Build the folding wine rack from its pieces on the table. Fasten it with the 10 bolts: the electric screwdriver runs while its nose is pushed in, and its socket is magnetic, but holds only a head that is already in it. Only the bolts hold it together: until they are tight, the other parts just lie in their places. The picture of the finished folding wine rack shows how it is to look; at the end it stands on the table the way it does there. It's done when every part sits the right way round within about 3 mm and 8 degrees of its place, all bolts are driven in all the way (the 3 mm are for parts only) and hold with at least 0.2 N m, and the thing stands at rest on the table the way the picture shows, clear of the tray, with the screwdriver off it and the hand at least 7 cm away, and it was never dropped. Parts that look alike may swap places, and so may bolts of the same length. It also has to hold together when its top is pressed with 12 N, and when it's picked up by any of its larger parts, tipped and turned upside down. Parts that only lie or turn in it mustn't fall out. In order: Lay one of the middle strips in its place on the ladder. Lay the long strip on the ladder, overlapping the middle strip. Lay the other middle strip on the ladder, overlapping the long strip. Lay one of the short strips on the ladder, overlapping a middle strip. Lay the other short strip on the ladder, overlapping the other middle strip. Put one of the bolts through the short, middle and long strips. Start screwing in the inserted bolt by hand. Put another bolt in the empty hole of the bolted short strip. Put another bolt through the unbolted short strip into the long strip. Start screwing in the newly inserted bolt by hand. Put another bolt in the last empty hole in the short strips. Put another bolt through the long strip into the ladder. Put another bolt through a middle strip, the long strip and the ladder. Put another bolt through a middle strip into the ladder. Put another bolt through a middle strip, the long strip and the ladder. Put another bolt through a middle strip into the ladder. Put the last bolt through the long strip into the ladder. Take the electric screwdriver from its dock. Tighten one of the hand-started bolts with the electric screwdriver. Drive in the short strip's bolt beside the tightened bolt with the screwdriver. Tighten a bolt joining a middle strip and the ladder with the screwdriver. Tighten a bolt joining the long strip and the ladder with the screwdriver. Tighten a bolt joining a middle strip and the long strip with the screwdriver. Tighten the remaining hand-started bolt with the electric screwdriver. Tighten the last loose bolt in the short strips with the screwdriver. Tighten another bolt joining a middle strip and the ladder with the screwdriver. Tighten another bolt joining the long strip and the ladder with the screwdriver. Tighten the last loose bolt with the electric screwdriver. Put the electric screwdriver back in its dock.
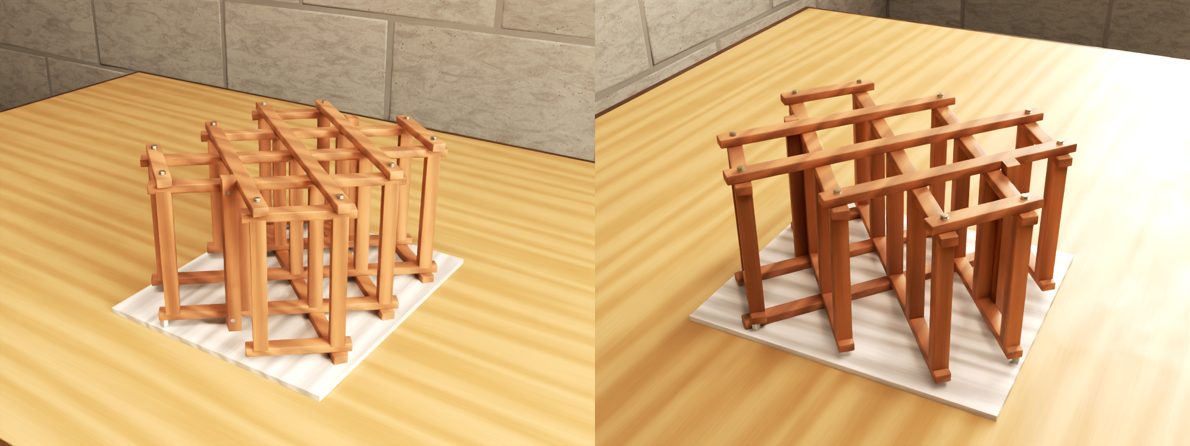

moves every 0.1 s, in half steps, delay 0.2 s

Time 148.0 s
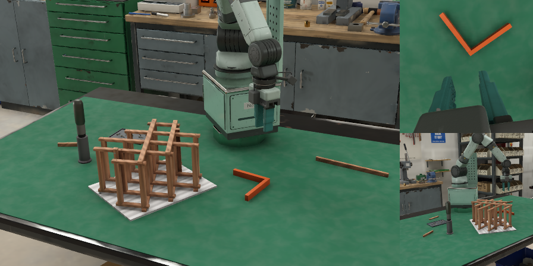C523 R547671659499600499450500587034e520554709

R557504513500462498500
R557506513502462498500
R555508515502462500500e513514483
R558508516500460500500
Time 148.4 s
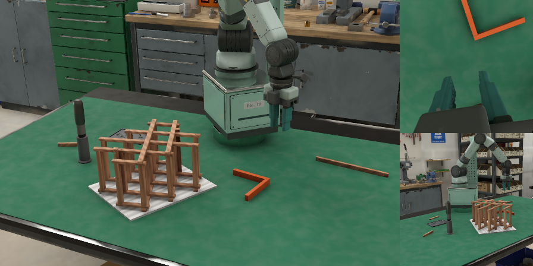C523 R561673662500600499426501567034e525556706

R555506515498462500500
R556508517500462500500
R558508516500462500500
R558508518500460500500
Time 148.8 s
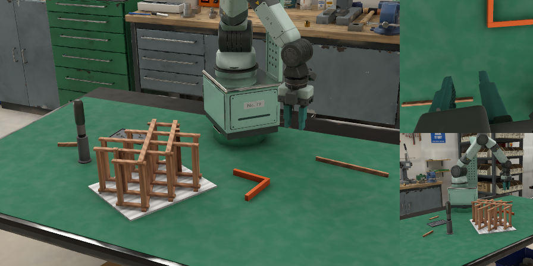C523 R571674665500600499411500546034e528558704

R558508520500460500500
R554510521500462500500
R554510521500462500500
R555512523502462500500e521522482
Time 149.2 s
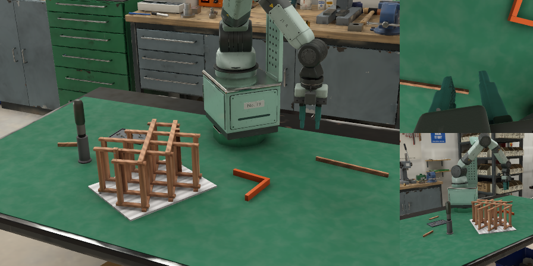C523 R585676669500600499401500516034e535561700

R555512523500462498500
R553514523500462498500
R553512523500462500500
R551514524500462500500
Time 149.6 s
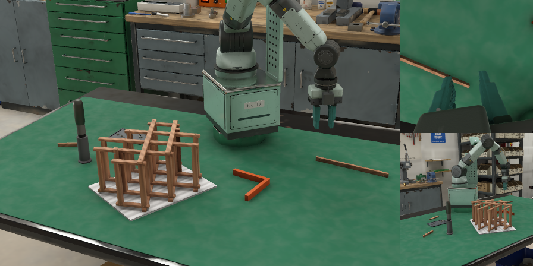C523 R596678674501600499401501488034e540565697

R553516523500460500500
R550520522500460500500
R548524522500462500500
R544530521500462500500
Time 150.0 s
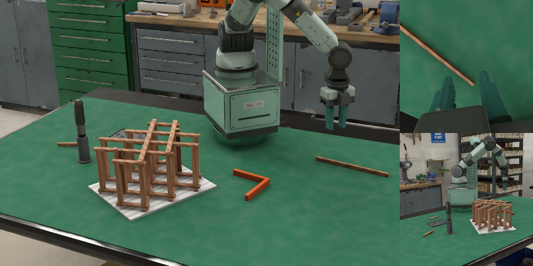C523 R605681678500600499407500464034e546569695

R542540521500460500500e531542478
R538550518500462500500
R531562515500462500500
R524570512500464498500
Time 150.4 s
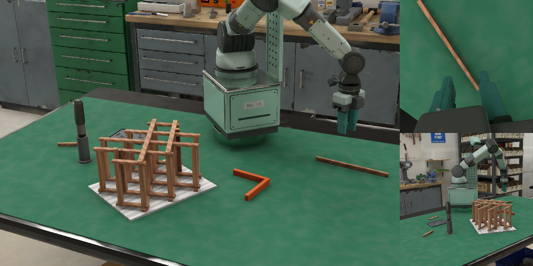C523 R616689683500600500423500436034e555579690

R514574508500468498500
R507568505500476500500
R502550502500488500500
R502528500
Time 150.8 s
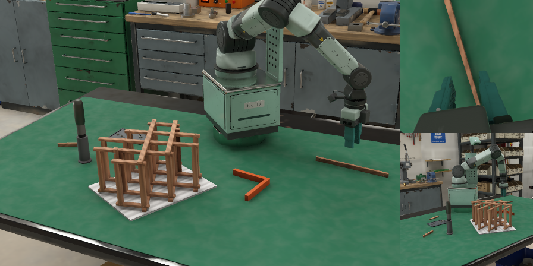C523 R620704686500600500441500419034e561590687

R500512500
hold
R500500500
hold
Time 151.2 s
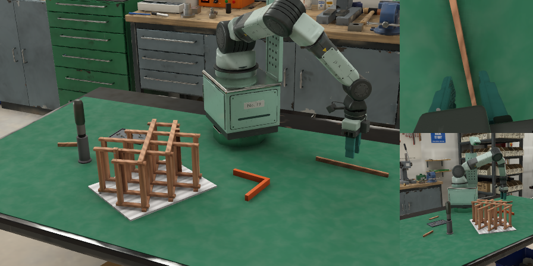C523 R621709686501600500444500417034e563592686

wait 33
R500500500500500500495
R500508502
R500518502500500500490
R501534504
R501548504
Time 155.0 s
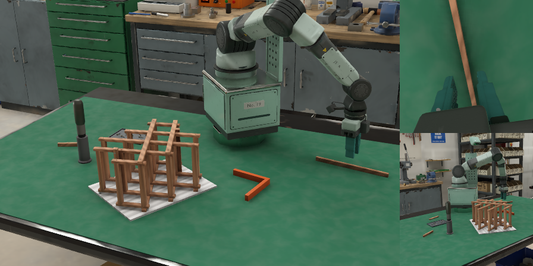C523 R621710686501600500443500418024e563593686

R503542506
R505524507
R505508507
R506500509
